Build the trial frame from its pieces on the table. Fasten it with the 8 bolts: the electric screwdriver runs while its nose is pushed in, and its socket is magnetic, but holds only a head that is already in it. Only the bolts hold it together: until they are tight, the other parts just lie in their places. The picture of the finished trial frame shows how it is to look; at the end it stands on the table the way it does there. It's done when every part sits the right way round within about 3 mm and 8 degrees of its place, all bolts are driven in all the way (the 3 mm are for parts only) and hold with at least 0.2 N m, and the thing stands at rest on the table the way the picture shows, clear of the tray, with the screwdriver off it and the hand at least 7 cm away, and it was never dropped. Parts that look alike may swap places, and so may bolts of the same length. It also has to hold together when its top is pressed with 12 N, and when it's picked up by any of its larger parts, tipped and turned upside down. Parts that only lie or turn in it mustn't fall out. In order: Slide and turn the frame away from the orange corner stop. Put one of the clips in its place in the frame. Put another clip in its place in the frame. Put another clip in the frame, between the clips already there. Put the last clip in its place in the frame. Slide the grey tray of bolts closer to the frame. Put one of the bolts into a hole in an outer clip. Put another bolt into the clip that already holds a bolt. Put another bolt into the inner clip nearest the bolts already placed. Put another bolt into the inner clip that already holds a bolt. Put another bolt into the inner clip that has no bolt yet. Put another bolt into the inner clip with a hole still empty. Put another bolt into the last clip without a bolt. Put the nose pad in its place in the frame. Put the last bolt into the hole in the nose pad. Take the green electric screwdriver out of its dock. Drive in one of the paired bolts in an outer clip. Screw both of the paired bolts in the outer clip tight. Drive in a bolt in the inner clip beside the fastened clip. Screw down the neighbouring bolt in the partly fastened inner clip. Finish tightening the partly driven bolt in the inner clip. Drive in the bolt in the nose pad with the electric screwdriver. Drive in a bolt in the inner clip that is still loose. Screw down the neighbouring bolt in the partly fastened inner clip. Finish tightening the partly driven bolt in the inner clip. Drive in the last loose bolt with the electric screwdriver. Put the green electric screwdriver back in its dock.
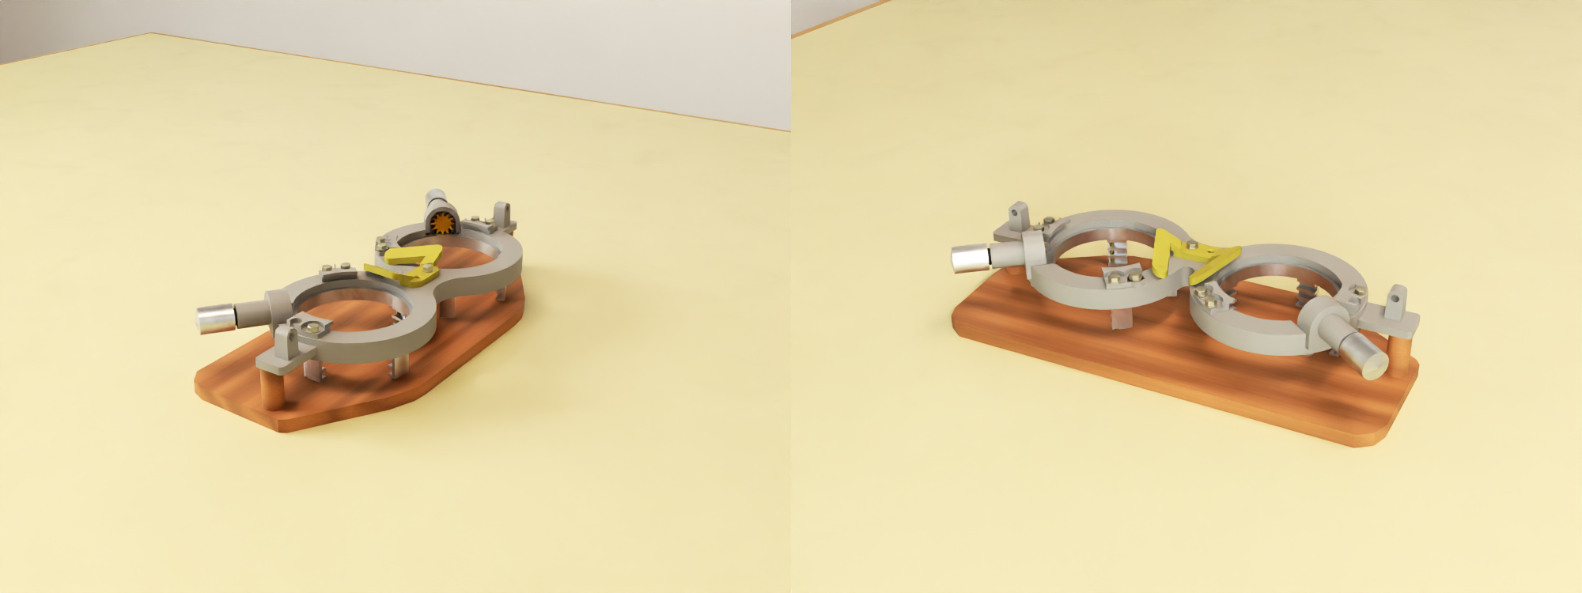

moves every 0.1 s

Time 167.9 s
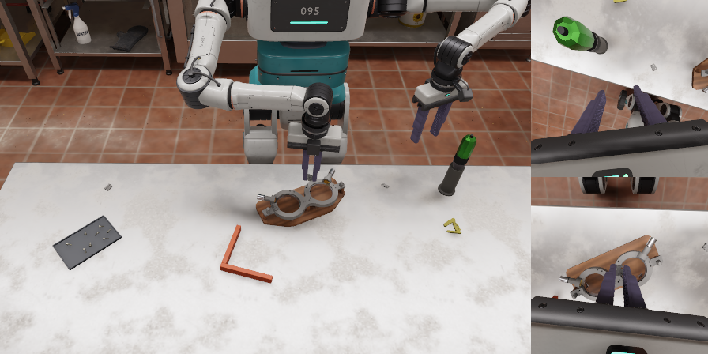C548 R537727453501600502600500493014e463667474 L615713478500600500409500458057e668639531

R537502501500467499500
R534504502500470499500
R527506502499476499500
R519507501499483499500
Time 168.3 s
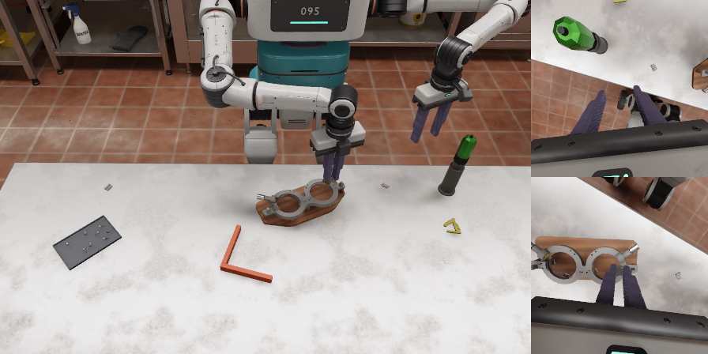C548 R550729454501600502594499534014e477665473 L615713478500600500409500458057e668639531

R510507500499490500500
R504505500500496500500
R502503500500499499500
hold
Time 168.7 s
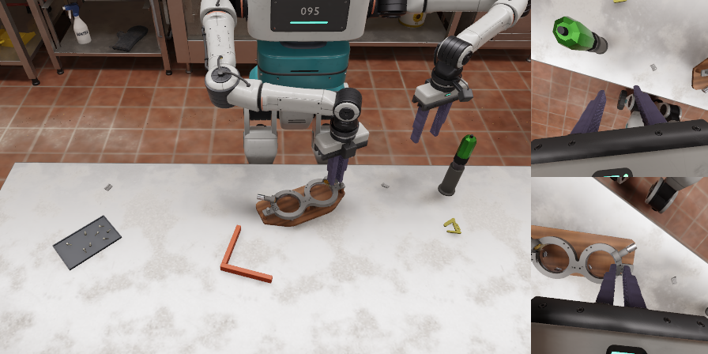C548 R552731454501600502592498540014e479666473 L615713478500600500409500458057e668639531

hold
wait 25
R500500499
R499501499
R499503499
